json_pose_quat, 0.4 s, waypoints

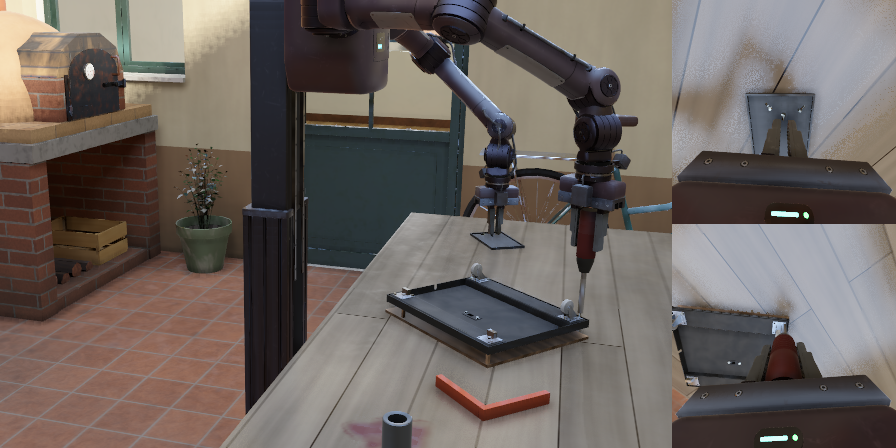R 593 -243 954, 0 1 -100, 85 -53 0, 35. L 380 420 786, 1 -2 -100, 91 41 0, 9. Base. Camera 518 -1747 1367, -26 93 -26, 96 27 1
{"right": {"position": [0.593, -0.243, 0.954], "rotation": [0.002, -0.873, -0.487, -0.004], "gripper": 0.035}, "left": {"position": [0.380, 0.420, 0.786], "rotation": [0.010, 0.542, 0.841, -0.008], "gripper": 0.009}, "base": [0.000, 0.000, 0.000]}

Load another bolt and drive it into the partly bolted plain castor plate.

{"right": {"position": [0.594, -0.243, 0.952], "gripper": 0.000}, "left": {"position": [0.377, 0.418, 0.777], "rotation": [0.012, 0.558, 0.830, -0.008], "gripper": 0.010}}
